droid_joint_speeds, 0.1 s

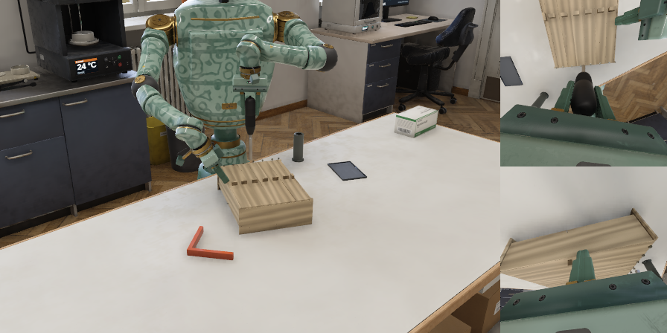R joints 66 17 -71 52 114 -80 -49, 568 -75 100, -4 51 -86, -100 -9 -1, 0. L joints 83 17 -75 99 126 -129 113, 435 33 279, 0 0 -100, -23 -97 0, 35. Torso joints 368. Base. Camera 2092 -255 834, -90 16 -41, 17 99 0

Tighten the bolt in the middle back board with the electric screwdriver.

[0.00, 0.00, 0.00, 0.00, 0.00, 0.00, 0.00, 1.00, -0.05, 0.06, 0.03, 0.06, -0.02, -0.02, -0.16, 1.00, 0.000, 0.000, 0.000, 0.00]
